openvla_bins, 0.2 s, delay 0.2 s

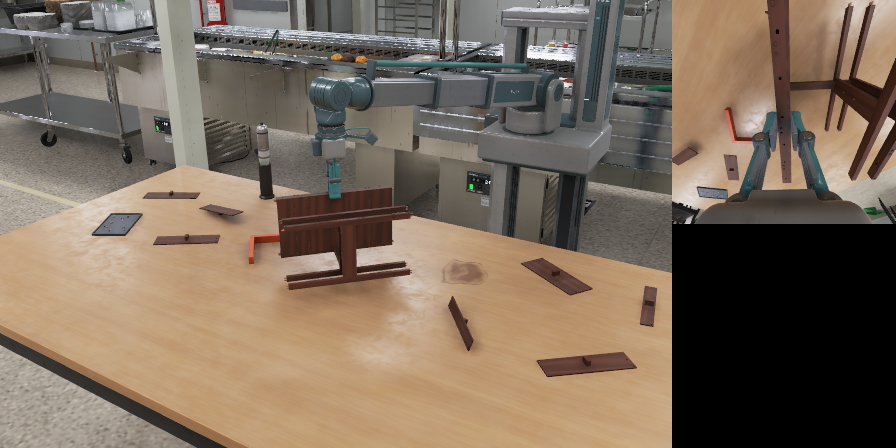R -5 -80 1582, 4 91 40, 18 39 -90, 16. Base. Camera 763, -3 -92 -40

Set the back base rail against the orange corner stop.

124 128 128 130 175 147 0 128 128 128
